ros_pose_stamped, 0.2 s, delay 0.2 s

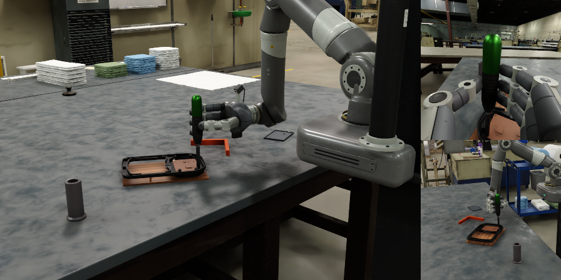R 508 151 160, 14 99 3, 99 -14 0, 24, tips 0 -26 175, 30 22 178, 0 21 178, -30 21 178. Base. Camera -533 1065 542, 70 -64 -30, -68 -73 -1
pose: {position: {x: 0.5081, y: 0.1505, z: 0.1602}, orientation: {x: -0.528, y: -0.457, z: -0.540, w: 0.470}}
gripper: {position: 0.0240}
thumb: {thumb_x: 0.0000, thumb_y: -0.0259, thumb_z: 0.1755}
index: {index_x: 0.0303, index_y: 0.0216, index_z: 0.1778}
middle: {middle_x: 0.0000, middle_y: 0.0214, middle_z: 0.1780}
ring: {ring_x: -0.0303, ring_y: 0.0213, ring_z: 0.1779}
base: {forward: 0.0000, left: 0.0000, turn_left: 0.000}

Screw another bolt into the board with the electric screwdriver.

pose: {position: {x: 0.5068, y: 0.1509, z: 0.1630}, orientation: {x: -0.528, y: -0.457, z: -0.540, w: 0.469}}
gripper: {position: 0.0093}
thumb: {thumb_x: 0.0000, thumb_y: -0.0037, thumb_z: 0.1672}
index: {index_x: 0.0303, index_y: 0.0094, index_z: 0.1737}
middle: {middle_x: 0.0000, middle_y: 0.0087, middle_z: 0.1732}
ring: {ring_x: -0.0303, ring_y: 0.0093, ring_z: 0.1737}
